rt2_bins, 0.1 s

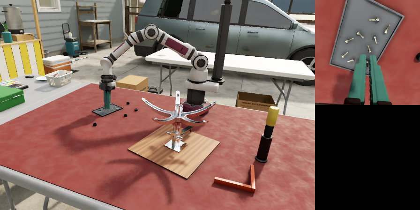R 238 -446 36, 15 3 -99, 2 100 3, 6. Camera 1217 218 557, -86 -32 -40, -36 93 3

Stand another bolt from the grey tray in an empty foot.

0 122 131 129 141 132 112 255
